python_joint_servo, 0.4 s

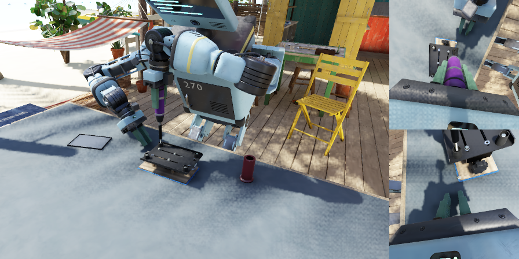R joints 86 54 -71 123 87 -54 149, 411 -97 32, 0 67 -74, 100 1 0, 19. L joints 131 13 -78 100 101 -100 -1, 435 -11 227, 1 -4 -100, -100 1 -1, 33. Torso joints 337. Base. Camera 1107 476 566, -78 -40 -47, -47 88 4
right.servo_j([1.499, 0.943, -1.241, 2.151, 1.527, -0.949, 2.593])
right.gripper.move(0.019)
left.servo_j([2.284, 0.221, -1.367, 1.748, 1.762, -1.737, -0.013])
left.gripper.move(0.033)
torso.move(0.337)
base.move(0.000, 0.000, 0.000)

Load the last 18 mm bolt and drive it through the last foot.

left.servo_j([2.278, 0.223, -1.371, 1.752, 1.756, -1.732, -0.012])
left.gripper.move(0.000)
